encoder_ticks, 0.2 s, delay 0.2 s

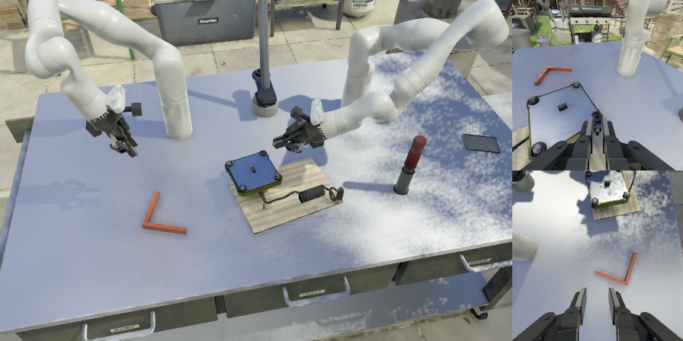R joints -88 45 -87 104 25 76 85, 360 -457 241, -1 35 -94, 100 0 -1, 31. L joints -21 58 -60 115 -21 27 106, 344 -27 160, -31 -78 -54, -94 34 3, 11. Camera 1248 -285 1064, -66 13 -74, 20 98 0
1047,2555,1057,3230,2334,2911,3016,31,1813,2709,1364,3359,1804,2356,3259,11

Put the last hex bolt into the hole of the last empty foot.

1046,2555,1057,3230,2334,2911,3016,31,1878,2743,1364,3363,1798,2278,3253,7
